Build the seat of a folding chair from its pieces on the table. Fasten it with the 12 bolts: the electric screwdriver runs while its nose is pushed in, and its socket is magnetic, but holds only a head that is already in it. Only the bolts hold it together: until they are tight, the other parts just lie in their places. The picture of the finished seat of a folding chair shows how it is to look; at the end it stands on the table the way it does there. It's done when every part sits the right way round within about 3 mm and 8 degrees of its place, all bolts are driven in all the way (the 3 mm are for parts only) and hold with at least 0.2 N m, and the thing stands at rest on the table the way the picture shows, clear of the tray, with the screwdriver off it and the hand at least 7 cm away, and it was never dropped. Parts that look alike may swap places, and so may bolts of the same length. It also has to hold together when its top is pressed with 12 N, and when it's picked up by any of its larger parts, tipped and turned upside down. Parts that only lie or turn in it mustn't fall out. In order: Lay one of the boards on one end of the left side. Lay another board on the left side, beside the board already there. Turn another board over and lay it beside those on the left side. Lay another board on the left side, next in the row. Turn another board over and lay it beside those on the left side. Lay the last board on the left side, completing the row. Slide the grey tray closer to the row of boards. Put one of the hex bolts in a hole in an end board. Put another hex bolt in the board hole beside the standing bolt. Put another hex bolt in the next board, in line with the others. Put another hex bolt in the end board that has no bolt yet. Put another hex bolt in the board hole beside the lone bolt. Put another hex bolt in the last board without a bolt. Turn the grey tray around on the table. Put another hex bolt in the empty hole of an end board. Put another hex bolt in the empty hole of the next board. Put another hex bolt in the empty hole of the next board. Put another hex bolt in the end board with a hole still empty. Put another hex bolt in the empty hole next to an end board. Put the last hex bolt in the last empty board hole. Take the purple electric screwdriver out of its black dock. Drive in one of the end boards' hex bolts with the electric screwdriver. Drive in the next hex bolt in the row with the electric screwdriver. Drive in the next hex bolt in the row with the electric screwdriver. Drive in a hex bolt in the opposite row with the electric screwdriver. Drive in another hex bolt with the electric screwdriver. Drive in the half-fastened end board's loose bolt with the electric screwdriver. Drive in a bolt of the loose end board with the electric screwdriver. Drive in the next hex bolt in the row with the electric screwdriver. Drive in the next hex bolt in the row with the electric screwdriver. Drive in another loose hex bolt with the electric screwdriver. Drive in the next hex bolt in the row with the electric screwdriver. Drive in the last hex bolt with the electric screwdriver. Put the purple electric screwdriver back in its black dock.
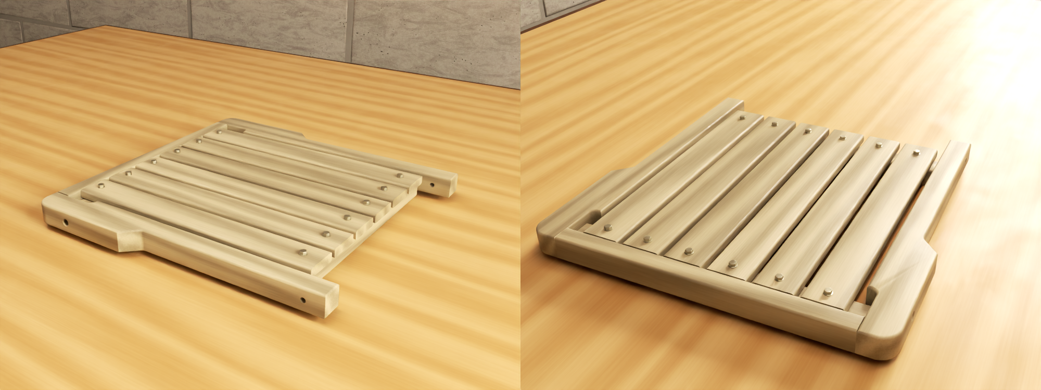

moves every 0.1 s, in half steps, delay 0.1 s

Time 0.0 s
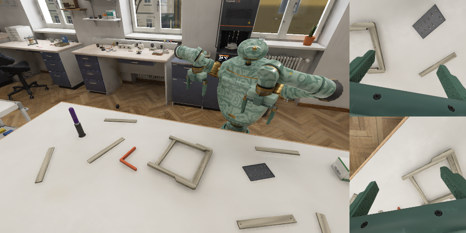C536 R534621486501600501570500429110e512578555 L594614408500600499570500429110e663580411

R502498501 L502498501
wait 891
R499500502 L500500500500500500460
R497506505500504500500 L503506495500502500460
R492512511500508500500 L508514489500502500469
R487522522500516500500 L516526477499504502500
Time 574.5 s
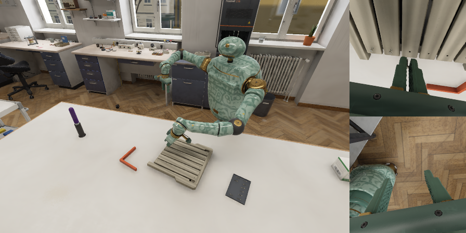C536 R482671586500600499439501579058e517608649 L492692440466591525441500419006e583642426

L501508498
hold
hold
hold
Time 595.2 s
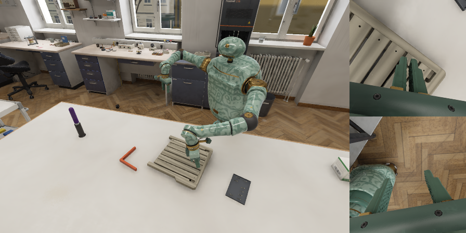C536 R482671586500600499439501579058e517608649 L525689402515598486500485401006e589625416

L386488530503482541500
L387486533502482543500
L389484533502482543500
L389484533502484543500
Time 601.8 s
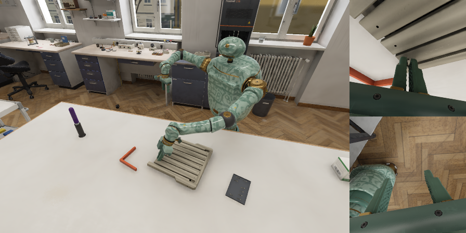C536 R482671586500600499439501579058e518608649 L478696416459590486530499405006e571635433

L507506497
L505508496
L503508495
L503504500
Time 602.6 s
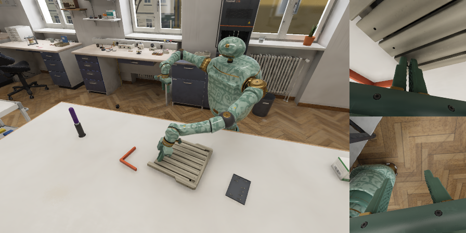C536 R482671586500600499439501579058e518608649 L478698415460591488529500404006e570635434

L502508501501500498500
L502508501501500498500
hold
L502510501
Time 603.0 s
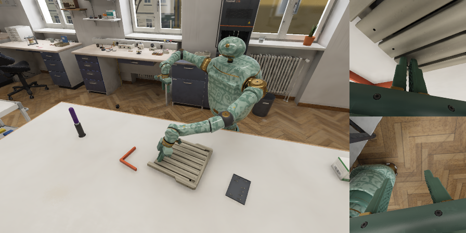C536 R482671586500600499439501579058e518608649 L478698415461591488529500404006e569635435

L503510500501500498500
L503508500502500497500
hold
hold
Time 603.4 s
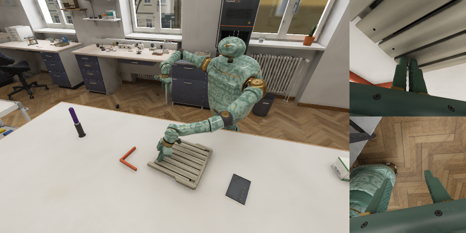C536 R482671586500600499439501579058e517608649 L478698415461592489529501404006e569635435

hold
L500500500500500500500
hold
hold
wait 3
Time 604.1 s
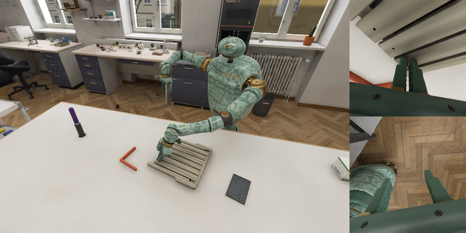C536 R482671586500600499439501579058e518608649 L478698415461592489529501404006e569635435

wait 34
L500500500500500500515
L500500500500500500509
hold
L503498500
L503492500
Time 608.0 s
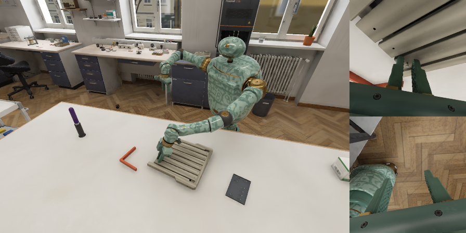C536 R482671586500600499439501579058e518608649 L478698415462592489529501404015e569635435

L501482498
L501474498
L514470498499502494505
L531468495499506487500
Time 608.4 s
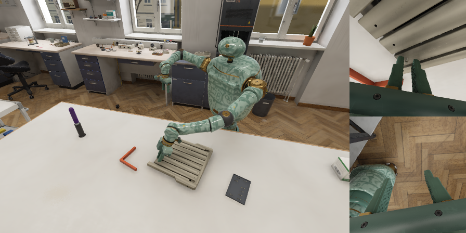C536 R482671586500600499439501579058e518608649 L478694415462592489529500404017e570633433

L553474491499510480497
L574482485498512474500
L589490481497514466500
L601496478496516461500
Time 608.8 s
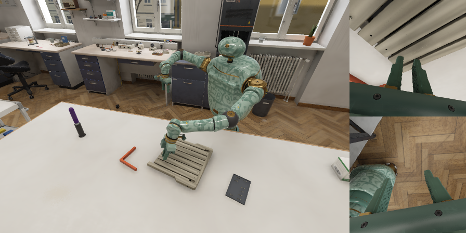C536 R482671586500600499439501579058e518608649 L491689412476596489522495403017e576630426

L609502476497518459500
L614504472498518457500
L614502472496518456500e533484474
L615498475496518456500
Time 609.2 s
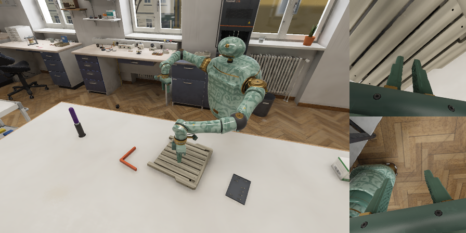C536 R482671586500600499439501579058e518608649 L517689406507599487504487401017e584628419

L616498476496518456500
L616500473498518454500
L614502472496518456500
L615504475496518456500
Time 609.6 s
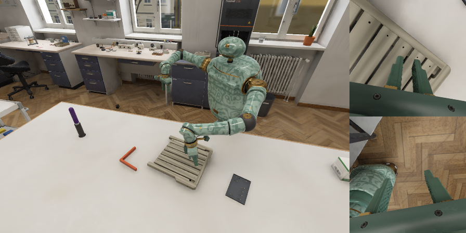C536 R482671586500600499439501579058e518608649 L538689401531593482488485402017e593626414

L615504475496518456500
L612502473496518456500
L612500473498516457500
L610500474497516459500
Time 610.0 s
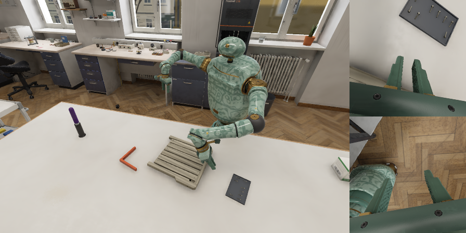C536 R482671586500600499439501579058e518608649 L561690396555579473471488405017e601624411

L604502477496518461500
L593508482497516462500e520490492
L575514487498512467500
L557520488497508476500
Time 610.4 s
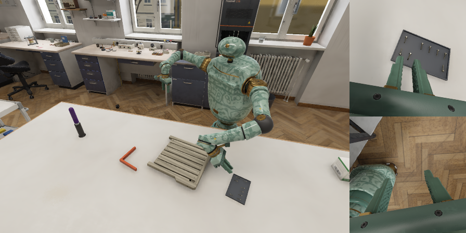C536 R482671586500600499439501579058e518609649 L582691391571561464457496410017e607623409

L537526492499506484500
L519528497499504492500
L507524500
L502516501
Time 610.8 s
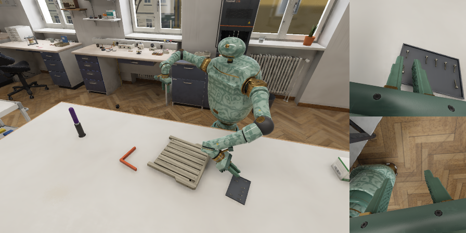C536 R482671586500600499439501579058e518609649 L589697390575553460454499411017e607627409

L501508498
hold
hold
hold
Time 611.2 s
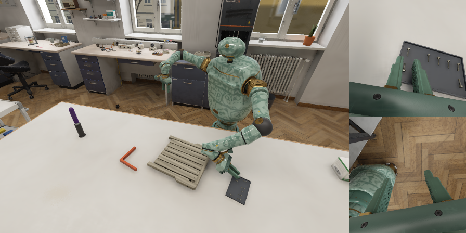C536 R482671586500600499439501579058e517609649 L589698389575553460453499411017e607628409

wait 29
L502500501500500500494
L500504503
L502506504
L503510502
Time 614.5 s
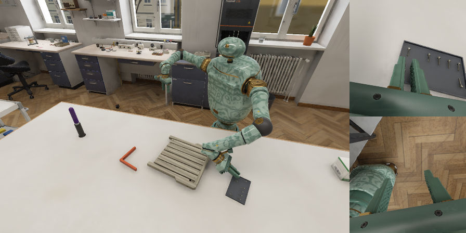C536 R482671586500600499439501579058e517609649 L589699390575553460453499411011e607629409

L503512502500502500500
L500508503
L499504502500498500503
L498502499500488500500
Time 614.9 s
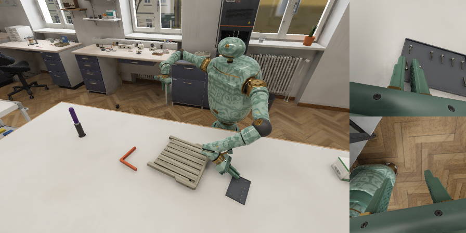C536 R482671586500600499439501579058e517609649 L589701390575553460453499411014e607630410

L500500497500480500496
L501500498500486500500
L502502501
L502504501
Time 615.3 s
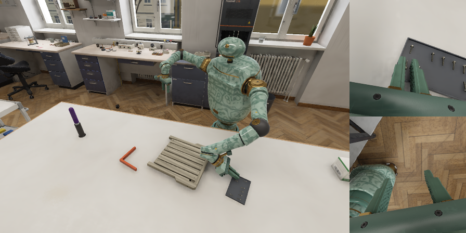C536 R482671586500600499439501579058e517609649 L589702390578553467462499408010e605630410

hold
L502504501
L502502501500500500490
hold
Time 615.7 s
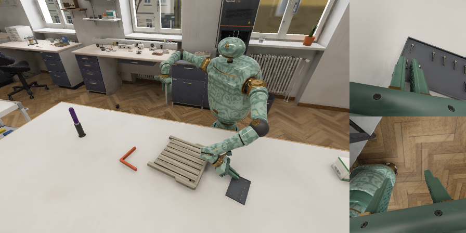C536 R482671586500600499439501579058e517609649 L589702390578553467462499408009e604631411

hold
hold
hold
hold
hold
